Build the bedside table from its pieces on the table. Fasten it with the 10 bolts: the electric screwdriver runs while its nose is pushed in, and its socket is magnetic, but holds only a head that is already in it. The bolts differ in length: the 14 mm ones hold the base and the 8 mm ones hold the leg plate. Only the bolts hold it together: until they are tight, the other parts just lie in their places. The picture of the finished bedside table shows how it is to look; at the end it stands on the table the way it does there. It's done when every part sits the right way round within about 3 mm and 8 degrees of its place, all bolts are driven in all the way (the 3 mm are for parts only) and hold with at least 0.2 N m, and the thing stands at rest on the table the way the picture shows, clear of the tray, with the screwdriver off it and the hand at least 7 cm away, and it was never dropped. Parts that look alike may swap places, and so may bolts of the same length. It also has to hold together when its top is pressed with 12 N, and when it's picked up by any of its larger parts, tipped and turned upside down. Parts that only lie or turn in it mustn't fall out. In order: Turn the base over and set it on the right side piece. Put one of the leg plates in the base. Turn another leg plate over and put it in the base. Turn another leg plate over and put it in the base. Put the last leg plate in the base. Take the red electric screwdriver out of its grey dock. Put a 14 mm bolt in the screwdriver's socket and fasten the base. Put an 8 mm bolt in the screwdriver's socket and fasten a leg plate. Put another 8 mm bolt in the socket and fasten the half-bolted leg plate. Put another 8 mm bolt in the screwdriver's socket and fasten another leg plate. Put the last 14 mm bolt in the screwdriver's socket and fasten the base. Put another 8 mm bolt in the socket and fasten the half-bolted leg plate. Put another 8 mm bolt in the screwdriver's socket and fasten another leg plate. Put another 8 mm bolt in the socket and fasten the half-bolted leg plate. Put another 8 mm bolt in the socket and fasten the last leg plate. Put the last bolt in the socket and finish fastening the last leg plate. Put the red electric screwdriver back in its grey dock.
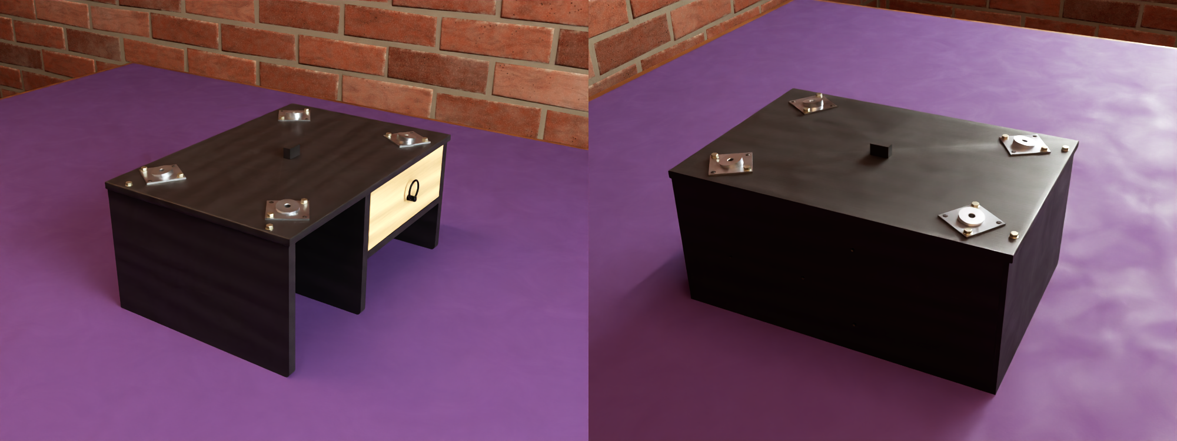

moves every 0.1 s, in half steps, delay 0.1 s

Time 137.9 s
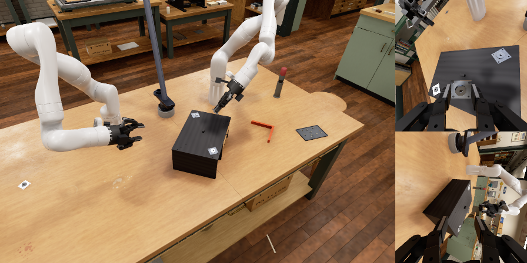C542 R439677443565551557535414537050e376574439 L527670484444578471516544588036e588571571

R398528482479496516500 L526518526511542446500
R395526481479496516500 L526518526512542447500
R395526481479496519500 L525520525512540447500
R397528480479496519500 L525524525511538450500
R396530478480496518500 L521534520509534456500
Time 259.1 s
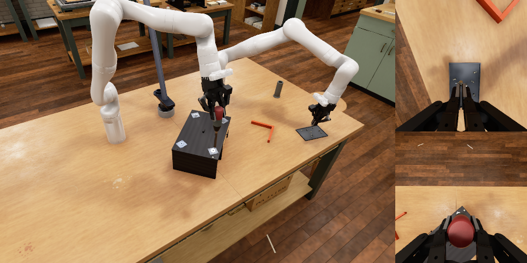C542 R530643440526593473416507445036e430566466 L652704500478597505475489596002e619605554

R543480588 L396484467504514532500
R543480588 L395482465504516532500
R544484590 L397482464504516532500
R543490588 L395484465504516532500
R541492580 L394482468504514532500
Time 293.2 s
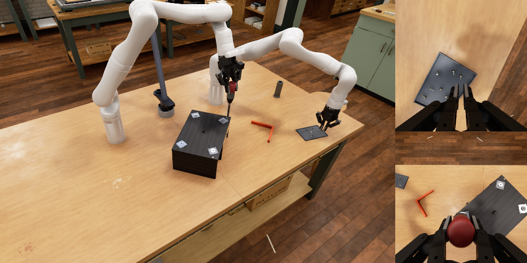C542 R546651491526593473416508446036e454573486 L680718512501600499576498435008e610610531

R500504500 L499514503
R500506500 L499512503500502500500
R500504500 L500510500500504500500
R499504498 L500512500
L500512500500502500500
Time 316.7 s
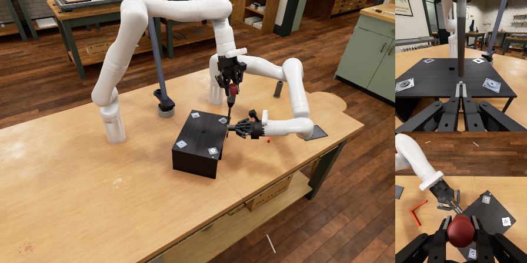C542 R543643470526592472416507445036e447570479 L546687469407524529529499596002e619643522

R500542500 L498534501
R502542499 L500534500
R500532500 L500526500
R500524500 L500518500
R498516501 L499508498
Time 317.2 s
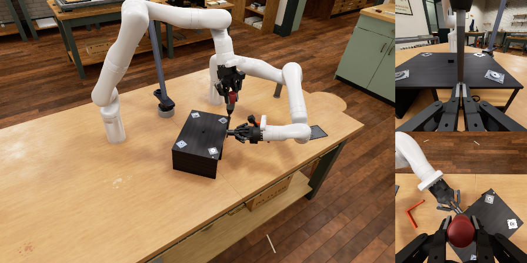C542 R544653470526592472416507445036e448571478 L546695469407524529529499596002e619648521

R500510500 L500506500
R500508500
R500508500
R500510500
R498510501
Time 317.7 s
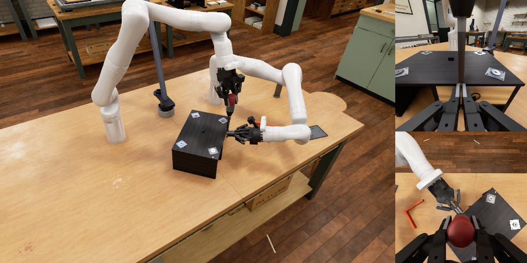C542 R544655470526592472416507446036e448571478 L546696469407524529529499596002e619649521

R500512500
hold
L497496499500500504500
L497496499501500511500
R500510500 L497496499504500516500
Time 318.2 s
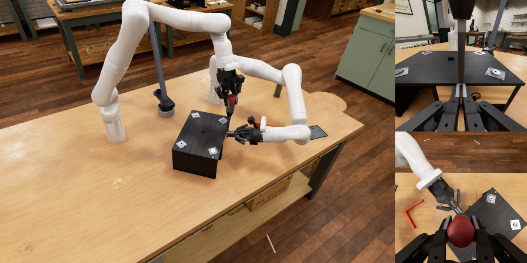C542 R544655470526592472416507445036e448571478 L546696469406520529529499596002e619651521

R502510499 L496498500505500520500
R503510498 L497498502505500520500
R503510498 L498498501505500518500
L497496499503500514500
hold
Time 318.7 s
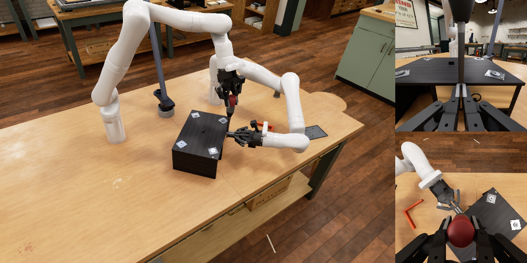C542 R544656470526593473416507445036e449572478 L547697469405506529529500596002e619662520

R502504499
R500496500 L498494501
R500496500
R500498500
hold
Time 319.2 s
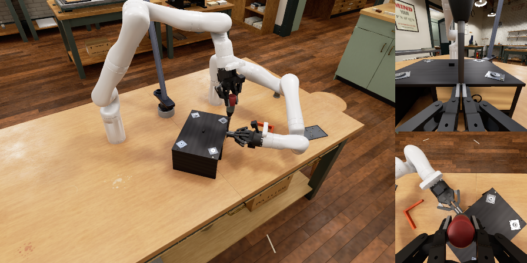C542 R544655470526593472416507445036e449571478 L546697469404505529529500596002e619662520

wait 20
R500498500
R500490500
R500482500
R503476498
R504478500 L500502500501500502500
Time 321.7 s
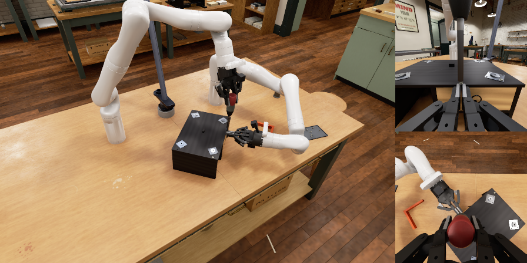C542 R544652470526593472417507445036e449571478 L546697469404505529529500596002e619662520

L500502500503500505500
L500502500503500510500
L502502499503500510500
L503500498503500510500
L502500499503500510500
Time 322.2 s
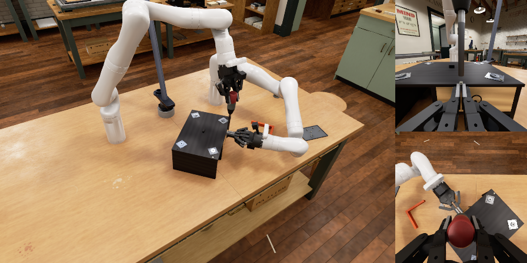C542 R544651470526593472417507445036e449571478 L547697468404497529529500596002e618668519

L500502500503500510500
hold
hold
L502498499
hold
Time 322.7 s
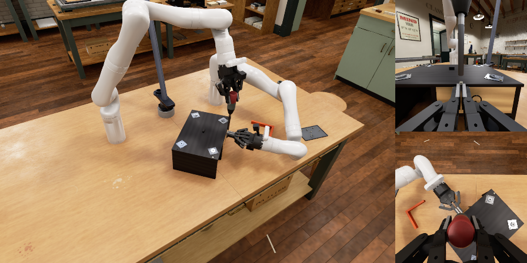C542 R544651470526593472416507445036e449571478 L547697468405493529529500596002e618671519

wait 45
R500500500 L498500501
R498504501 L496500500
R498508501
R500508500 L498500501
R500506500
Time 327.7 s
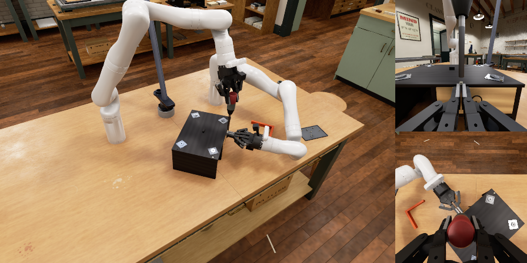C542 R544653470526592472417507445036e449571478 L547697468405493529529500596002e618671519

R500508500
R500508500
R499506498
R499506498
R500506500
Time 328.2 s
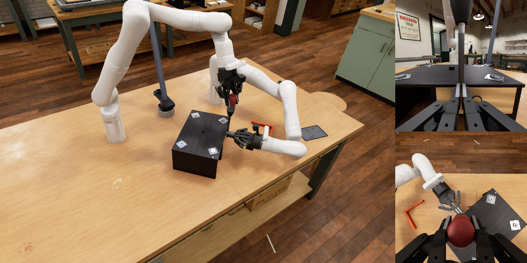C542 R544655470526592472416507445036e449571478 L547698468405493529529500596002e618671519

R498508501
R498512501500500500500
R500512500
hold
hold
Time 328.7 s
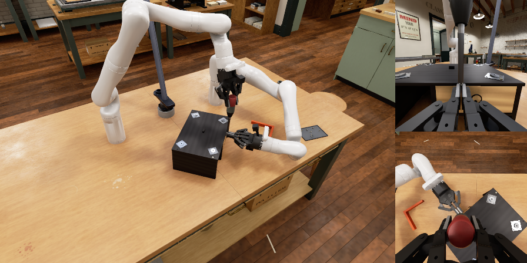C542 R544656470526592472416507446036e449571478 L547698468405493529529500596002e618671519

R498510501
hold
R501510502
hold
R502512499
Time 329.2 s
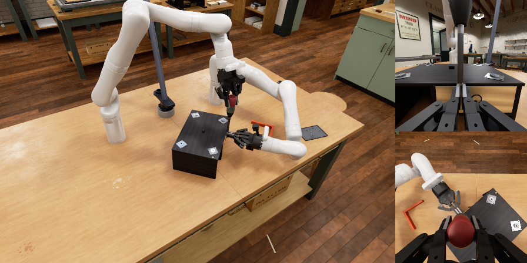C542 R544656470526592472416507446036e449571478 L547698468405494529529500596002e618671519

hold
hold
R500506500
R498498501
R499496503
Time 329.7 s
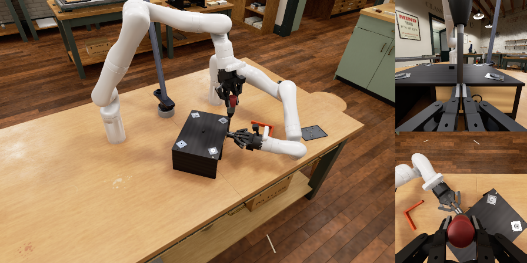C542 R545655469526592472416507445036e449571478 L547698468405494529529500596002e618671519

hold
hold
hold
hold
Le498492497
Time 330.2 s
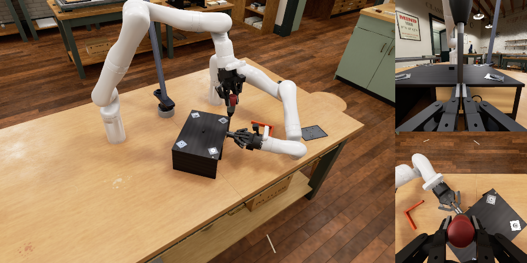C542 R544655470526592472416507446036e449571478 L547698468405493529529500596002e618671519

hold
hold
hold
hold
hold
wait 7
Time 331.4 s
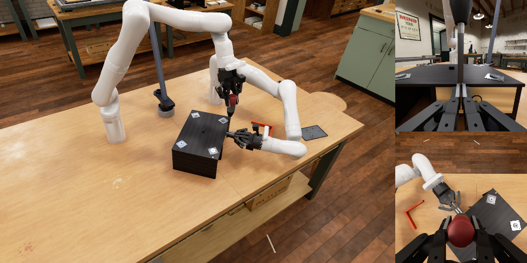C542 R544655470526592472416507446036e449571478 L547698468405493529529500596002e618669518

hold
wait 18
R500498500
R500488500
R497480499
R499474498
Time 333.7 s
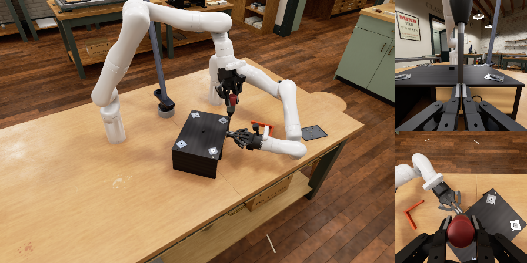C542 R544654470526593472416507445036e449571478 L547697468405493529529500596002e618669518

R499476498501500497500 L500502500499500498500
R500488500 L500502500499500494500
L502500499497500490500
L503498501496500489500
L502498499496500489500
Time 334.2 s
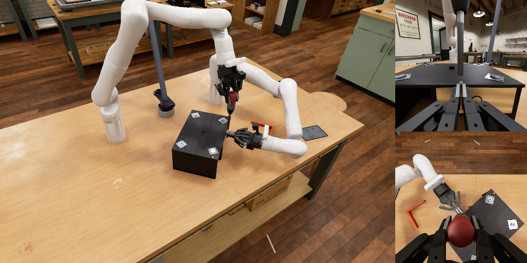C542 R544651469527592473417508446036e448571478 L547697468404499529529500596002e618665518

L502498499499500489500
L500500500498500492500
hold
hold
hold
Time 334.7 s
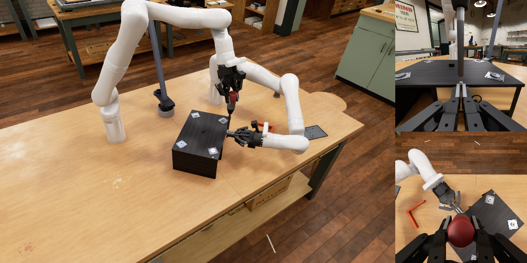C542 R544651470527592473417508445036e448571478 L547697468405505529529500596002e618661519

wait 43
R498502501
R497506502 L498500501
R497508502
R498506501
R498506501
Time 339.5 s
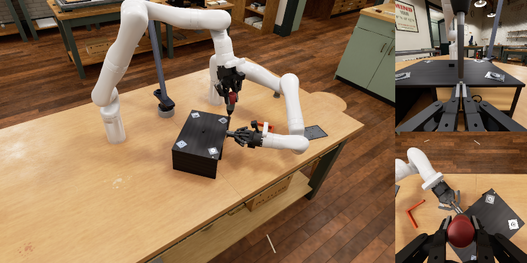C542 R544653470527592473417508445036e448571478 L546697468404505529529500596002e619661519

R500508500
R500508500
R500508500
R500506500
R500506500
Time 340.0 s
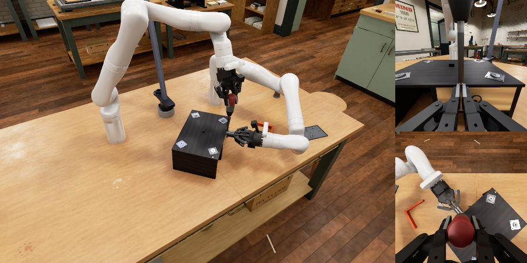C542 R544655470527592473417508445036e448571478 L546697468405505529529500596002e619661519

R500510500
R500512500
R499512498
hold
L498494501501500502500
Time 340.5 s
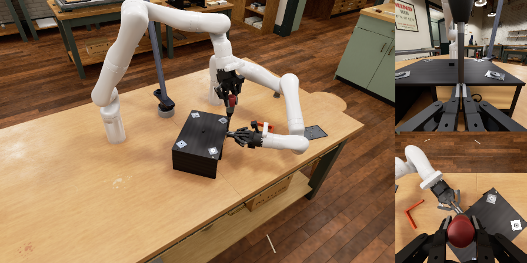C542 R544656470527592473417508445036e448571477 L547697468405506529529500596002e618661519

R500508500 L498494501502500503500
L500496500501500506500
R500510500 L500498500501500506500
L497498499501500506500
R502510499 L497496499501500506500
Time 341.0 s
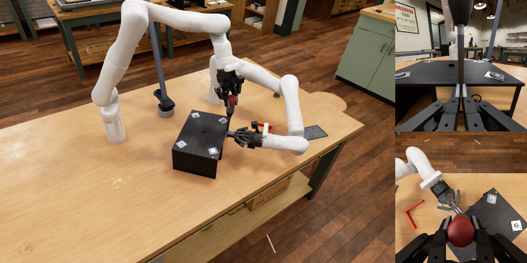C542 R544656470527592473417508445036e448571477 L547697469404502529529500596002e618664519

R502510499
hold
R500502500
R498496501
R497496502 L500498500
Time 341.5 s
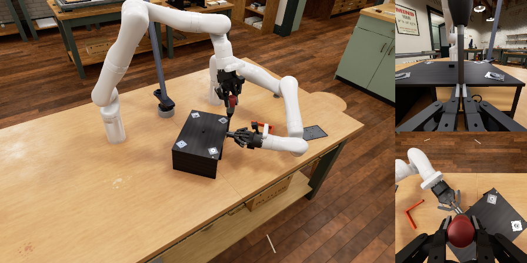C542 R544655470527592473417508445036e448571477 L547697468404500530530500596002e618664518

hold
hold
L500500500
hold
hold
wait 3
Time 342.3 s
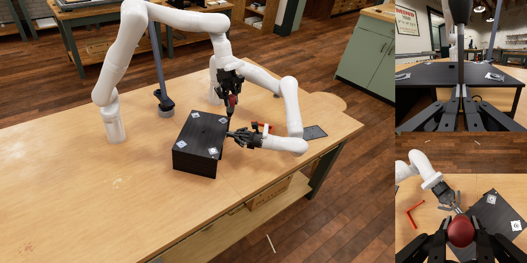C542 R544655470527592472417509445036e448571478 L546697468404500529529500596002e618665518

hold
hold
hold
hold
hold
hold
R500500500
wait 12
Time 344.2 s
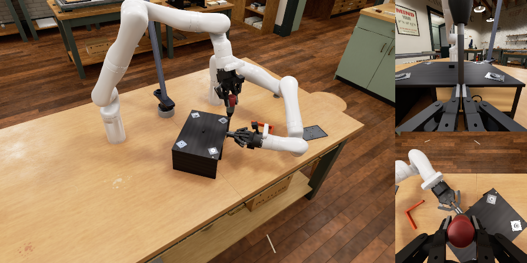C542 R544655470527592472417508445036e448571478 L546697468404500529529500596002e618665518

hold
hold
hold
L500498500500500500512
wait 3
L500502500
R501486502 L514502497501492502500
R503472501 L534502490503482501500
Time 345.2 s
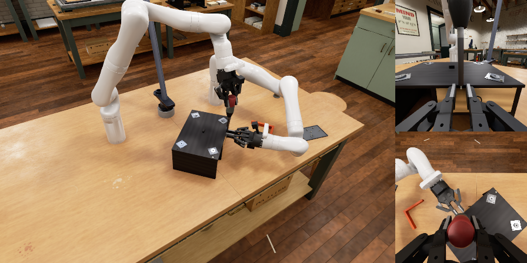C542 R544655470526593473417508445036e448571477 L547697468404500528528500596018e619665519

R500462509 L560502484507472496500
R496462521 L576502484516466491500
R488472548 L585504496531466485500
R474480572 L583506508547472478500
R468492585 L574506518557478475500
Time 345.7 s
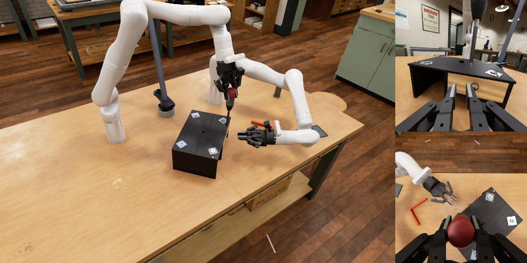C542 R542648477527593473417508446036e446569481 L564698466400505504503482598018e629656535

R467500580 L572506521561482474493
R478514558 L567508524562486476500
R490526531 L567506524560488475500
R498522508 L565506525560488475500
R500510500500500500500 L561506523561486477500
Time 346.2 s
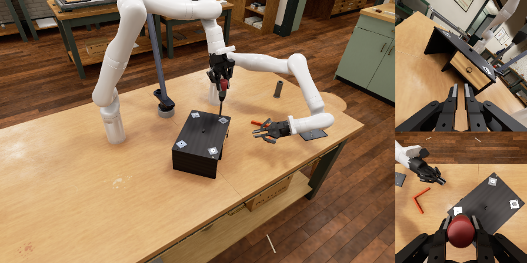C542 R536651492527592472417508446036e445568486 L583700471404527498480434572011e628639539

L561506523561480477500
L565504525560474475500
R500498500 L568504526557468475500
L569508528557464475500
L569508528555464476500
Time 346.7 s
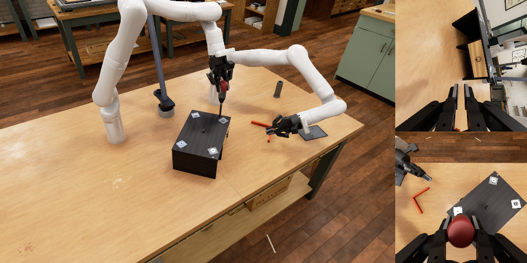C542 R536651492527592472417508446036e445568486 L601703478412548497452414520011e625627540

L567508529554464474500
L565508525552464475500
L566506523552462475500
L566506523549458477500
L567506524545454474500
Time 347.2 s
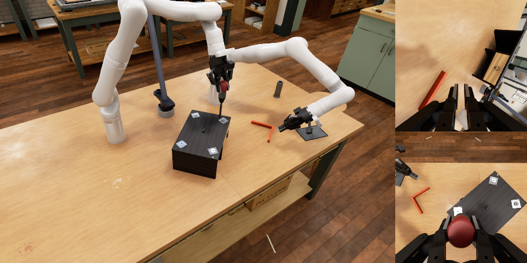C542 R536651492527592472417508445036e445568486 L620706486426567497439432459011e621618539

L569508528543450474500
L568506526539448476500
L568506526536446478500
L566506523535448476500
L564508519535448476500
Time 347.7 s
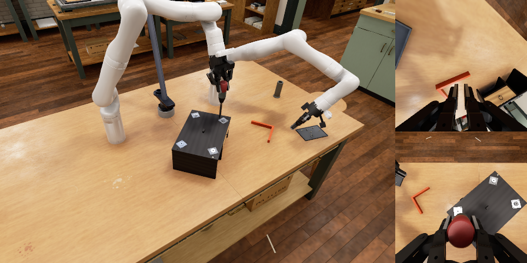C542 R536651492527592472417508446036e445568486 L639707496444583494460467414011e617611540

L564508519535450476500
L567508524530446476500
L568508526524442477500
L569506528519438478500
L566506527517438477500
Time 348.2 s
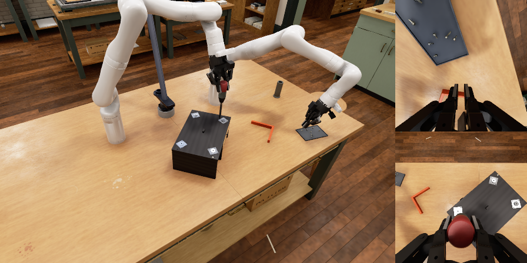C542 R536651492527592472417508445036e445568486 L657708505467594495513499401011e613607539

L565504525514438476500
L565506525514436476500
L565508525512438477500
L564508524512440477500
L559518524511446478500
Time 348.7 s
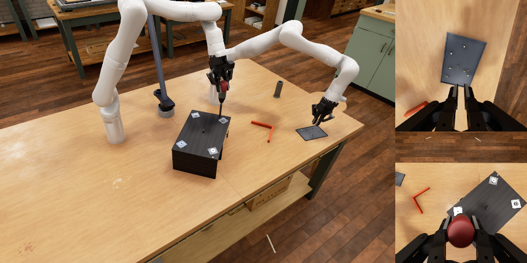C542 R536651492527592472417508445036e445568486 L671709513488599494561503421011e610603537

L548534516508454482500
L532546512507468487500
L514546504505486493500
L503530498
L501514502
